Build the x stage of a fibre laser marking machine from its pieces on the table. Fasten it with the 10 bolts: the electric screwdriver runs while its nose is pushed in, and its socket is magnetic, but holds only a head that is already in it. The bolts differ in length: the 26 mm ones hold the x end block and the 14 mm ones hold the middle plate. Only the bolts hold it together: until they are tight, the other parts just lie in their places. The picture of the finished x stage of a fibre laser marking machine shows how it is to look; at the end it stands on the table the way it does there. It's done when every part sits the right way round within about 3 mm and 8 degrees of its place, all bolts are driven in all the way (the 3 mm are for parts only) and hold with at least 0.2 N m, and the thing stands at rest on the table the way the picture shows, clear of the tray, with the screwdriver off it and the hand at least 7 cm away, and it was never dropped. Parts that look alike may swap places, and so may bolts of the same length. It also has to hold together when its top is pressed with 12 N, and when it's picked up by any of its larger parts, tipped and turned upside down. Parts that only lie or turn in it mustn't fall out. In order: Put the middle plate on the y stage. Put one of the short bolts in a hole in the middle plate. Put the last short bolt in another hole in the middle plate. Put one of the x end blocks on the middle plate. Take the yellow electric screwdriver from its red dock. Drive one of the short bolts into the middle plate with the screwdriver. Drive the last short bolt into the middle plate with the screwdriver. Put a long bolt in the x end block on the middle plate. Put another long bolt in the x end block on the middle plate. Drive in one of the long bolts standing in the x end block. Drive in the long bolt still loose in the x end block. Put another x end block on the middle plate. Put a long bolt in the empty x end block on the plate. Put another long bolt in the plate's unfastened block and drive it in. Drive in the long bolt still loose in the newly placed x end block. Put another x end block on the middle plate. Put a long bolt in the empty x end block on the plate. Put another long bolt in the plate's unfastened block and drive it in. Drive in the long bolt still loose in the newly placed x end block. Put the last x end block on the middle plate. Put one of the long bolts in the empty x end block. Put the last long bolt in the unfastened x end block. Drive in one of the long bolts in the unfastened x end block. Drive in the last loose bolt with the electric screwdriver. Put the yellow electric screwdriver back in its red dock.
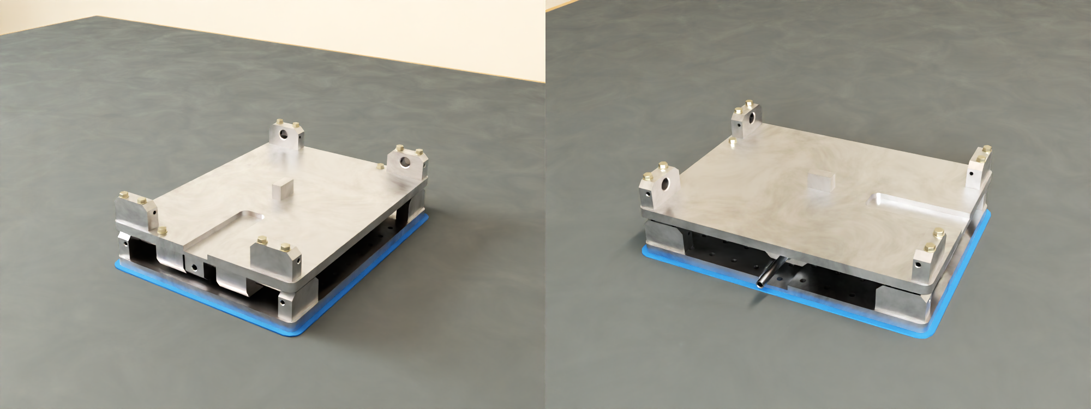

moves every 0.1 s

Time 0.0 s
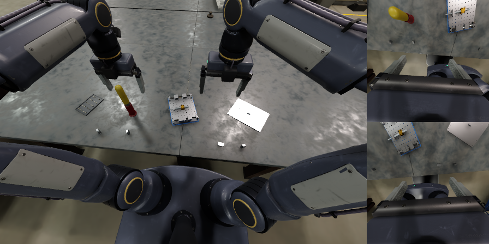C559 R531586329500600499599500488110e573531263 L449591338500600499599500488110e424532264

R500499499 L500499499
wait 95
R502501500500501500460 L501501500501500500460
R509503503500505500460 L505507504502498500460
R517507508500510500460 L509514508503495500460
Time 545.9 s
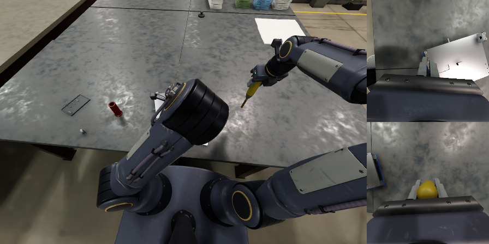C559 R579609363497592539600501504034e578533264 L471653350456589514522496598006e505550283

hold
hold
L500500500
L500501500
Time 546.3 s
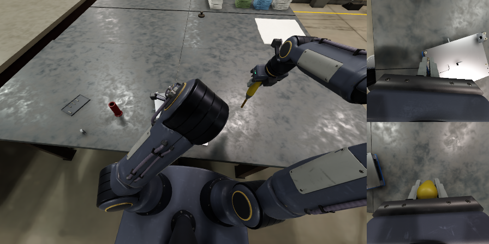C559 R579609363497592539600501504034e578533264 L471653350456589514522496598006e505550283

hold
L499500499
hold
L498500499
hold
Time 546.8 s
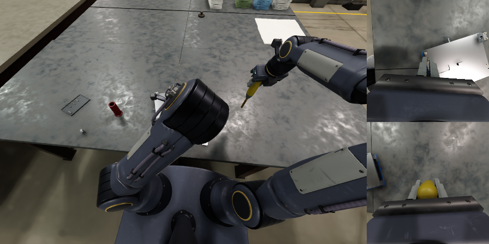C559 R579609363497592539600501504034e578533264 L471654350456589514522496598006e505550283

L499501499
L499502499
L499503499
L499504499
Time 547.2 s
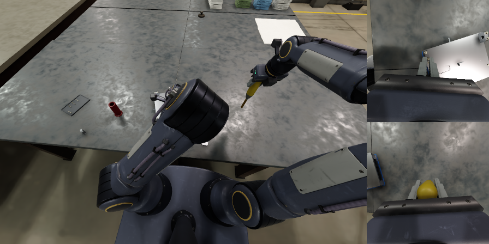C559 R579609363497592539600501504034e578533264 L471655350456589514522496598006e505550284

L499504499
L499504499
L499504499
L499504499
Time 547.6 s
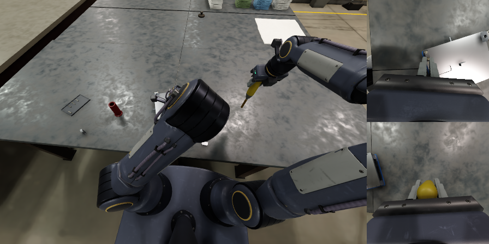C559 R579609363497592539600501504034e578533264 L471657350456589514522496598006e506551285

L499504499
L499503499
hold
hold
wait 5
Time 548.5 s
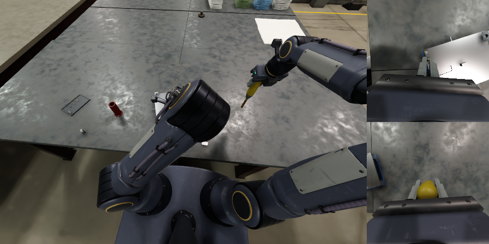C559 R579609363497592539600501504034e578533265 L471658350456589514522496598006e506552285

hold
L499500499500500500515
L499500499500500500506
hold
hold
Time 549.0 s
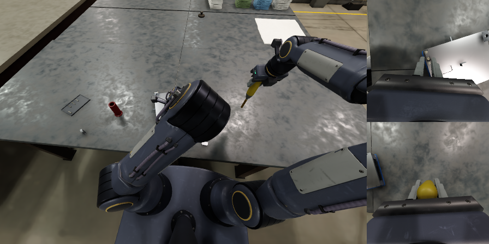C559 R579609363497592539600501504034e578533264 L471658350456589514522496598021e507552285

hold
hold
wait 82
L499498499
L499496499
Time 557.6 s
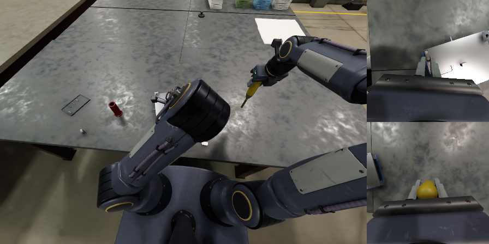C559 R579609363497592539600501504034e578533264 L471658350456589514522496598012e506552285

L499495499
L499496499
L499496500
L499496499500499498500
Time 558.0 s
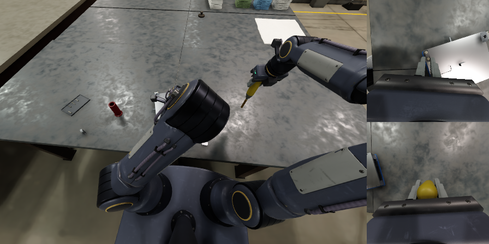C559 R579609363497592539600501504034e578533264 L471656350456589514522496598012e506551285

L499496499498498492500
L499496498497496485500
L498496499496495482500
L497496499496494481500
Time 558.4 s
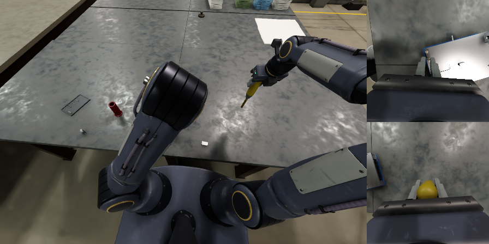C559 R579609363497592539600501504034e578533264 L471655350472596508516496599012e494544289

L497496500497495482500
L497497499498495482508
L497497500498495482500
L496497500498495481500
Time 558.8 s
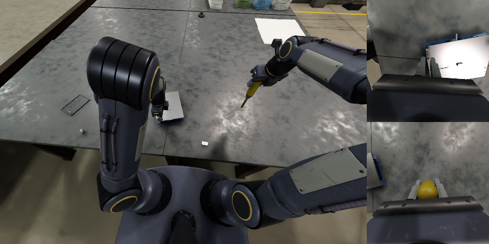C559 R579609363497592539600501504034e578533264 L470653350497600503507497600012e474538294

L496498500499495481500
L496498499499495481500
L496498499499495481500
L496498499500495482500
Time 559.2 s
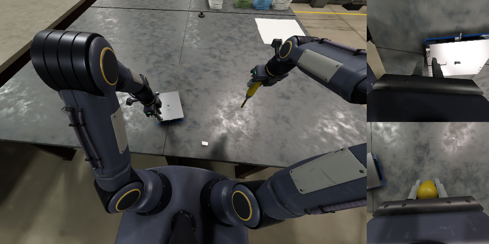C559 R579609363497592539600501504034e578533264 L469653350525597501499499600020e456536298

L495499499500495482500
L495499499501495482500
L496500499501495481500
L498501498501495481500
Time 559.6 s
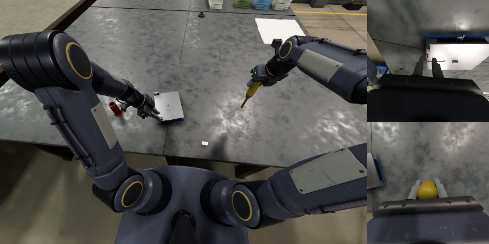C559 R579609363497592539600501504034e578533264 L467653350549587505492499600020e442538301

L498503499502495481500
L499504499503495482500
L499503500503495482500
L499503500502496484500
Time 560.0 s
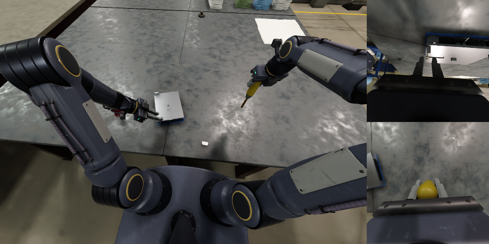C559 R579609363497592539600501504034e578533264 L467654350570571512484499599020e431544306

L499502500502498491500
L501502499501499497500
hold
hold
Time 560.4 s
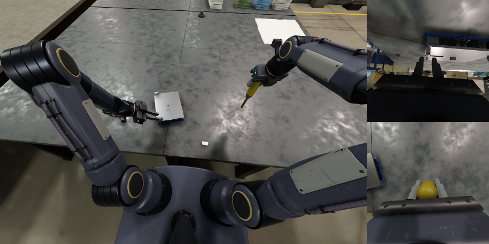C559 R579609363497592539600501504034e578533264 L467655350575564514482499598020e429547309

hold
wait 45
L500502499
L500508499
L500512499
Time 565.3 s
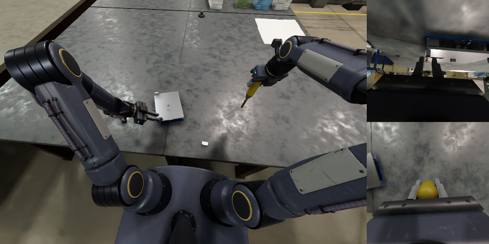C559 R579609363497592539600501504034e578533264 L467657350575565514482499598020e428548310

L500511498
L500507498
L500504499
L500503499
